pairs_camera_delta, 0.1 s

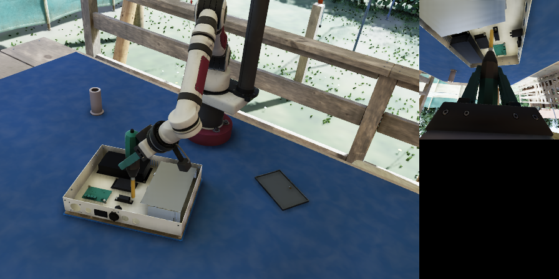R -201 53 953, -62 37 69, -52 46 -72, 34. Camera 768, 9 -81 -58

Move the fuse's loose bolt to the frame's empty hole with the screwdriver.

position x=+0 y=-9 z=-12 rotation rx=+0.0 ry=-0.2 rz=-0.1 grip=-34
